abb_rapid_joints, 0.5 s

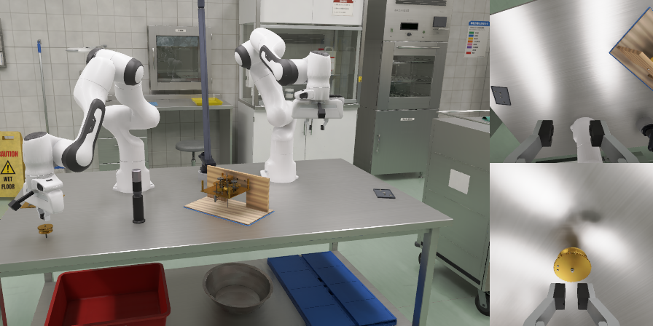R joints -1 31 -30 121 28 33 2, 545 -660 81, 0 0 -100, -80 -60 0, 12. L joints -53 -31 50 135 25 68 -31, 499 341 349, 0 1 -100, -23 -97 -1, 38. Camera 2079 -364 663, -93 25 -26, 25 97 2
T_ROB_R: MoveAbsJ [-1.2,31.4,-29.6,121.4,28.5,33.5,2.0], vmax, fine, tool0;
T_ROB_R: g_MoveTo 12.5;
T_ROB_L: MoveAbsJ [-53.3,-31.2,49.9,135.5,25.1,67.8,-31.3], vmax, fine, tool0;
T_ROB_L: g_MoveTo 37.8;

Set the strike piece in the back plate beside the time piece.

T_ROB_R: MoveAbsJ [-1.9,34.4,-28.4,120.5,31.4,31.7,5.5], vmax, fine, tool0;
